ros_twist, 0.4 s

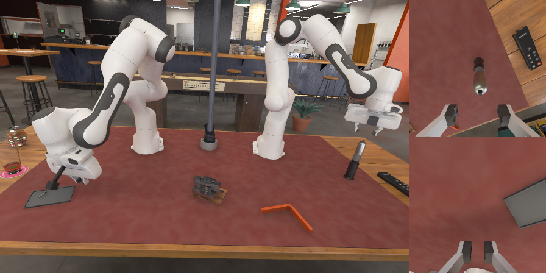R 498 -505 91, -14 16 -98, -30 -95 -11, 17. L 273 708 257, -1 0 -100, 50 87 0, 55. Camera 1167 -93 597, -91 5 -41, 3 100 6

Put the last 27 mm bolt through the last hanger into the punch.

right_twist: {linear: {x: -0.017, y: -0.221, z: -0.010}, angular: {x: -0.30, y: -0.48, z: 0.18}}
right_gripper: {position: 0.017}
left_twist: {linear: {x: 0.000, y: 0.000, z: 0.000}, angular: {x: 0.00, y: 0.00, z: 0.00}}
left_gripper: {position: 0.055}
